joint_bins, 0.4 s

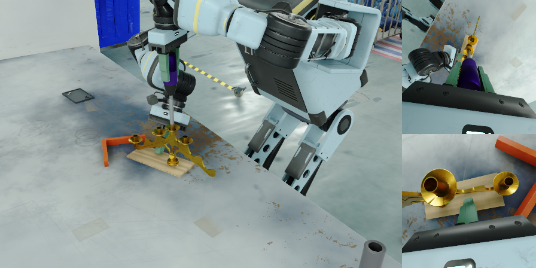R joints 93 19 -89 108 35 -76 67, 499 20 781, 49 23 -84, 42 -91 0, 0. L joints 131 25 -82 95 102 -103 13, 494 89 1040, -2 0 -100, 86 50 -1, 36. Torso joints 378. Base. Camera 1000 1012 1442, -48 -73 -48, -84 54 1

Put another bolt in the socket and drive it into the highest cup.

128 128 128 128 128 128 128 0 127 128 128 128 127 129 128 1 128 128 128 128
